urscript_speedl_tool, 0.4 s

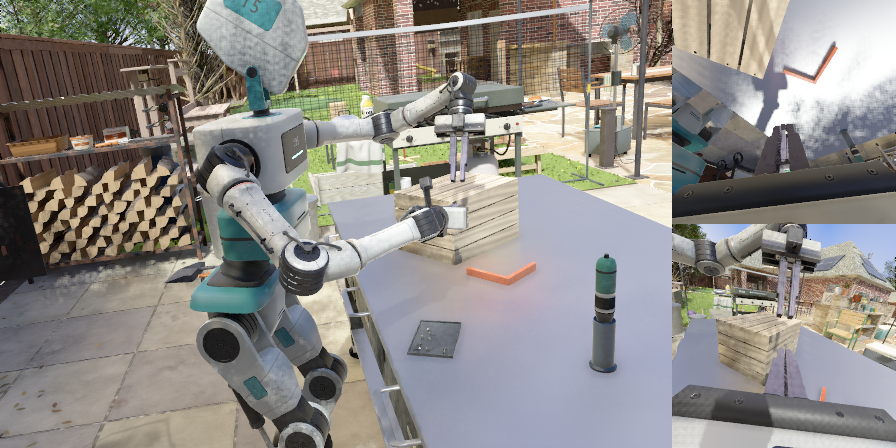R 258 411 1375, 44 16 89, 90 0 -44, 2. L 283 345 1445, -18 86 -47, 94 1 -34, 12. Base. Camera 1380, -3 29 96, 99 11 0

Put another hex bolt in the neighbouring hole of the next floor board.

speedl(in_tool([-0.002, 0.000, 0.002, 0.00, 0.00, 0.00]), a=5) # right
rq_move(254) # right
speedl(in_tool([-0.079, 0.007, 0.105, 0.12, -0.05, 0.21]), a=5) # left
rq_move(231) # left
set_base([0.000, 0.000, 0.000])
